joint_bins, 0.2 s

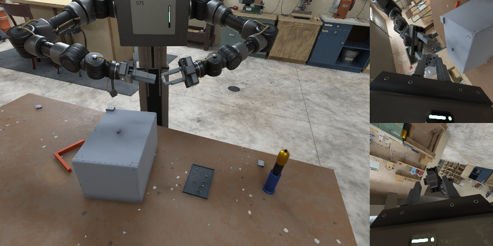R joints 69 45 -84 110 -13 14 31, 527 -43 329, 15 97 -21, -80 0 -60, 53. L joints 76 41 -97 109 -4 10 -55, 529 8 327, 15 -97 -20, 58 25 -78, 25. Torso joints 793. Base. Camera 1296 -87 678, -79 19 -58, 19 98 5

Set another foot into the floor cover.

128 127 128 128 128 127 128 114 128 128 128 128 128 128 128 43 128 128 128 128
